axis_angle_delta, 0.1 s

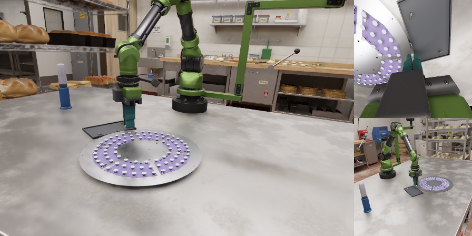R 395 -69 31, 0 0 -100, -54 -84 0, 6. Camera 933 319 263, -88 -36 -30, -39 92 5

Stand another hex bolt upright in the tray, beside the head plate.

position: 0.2 -0.1 -0.6; gripper: 0.6
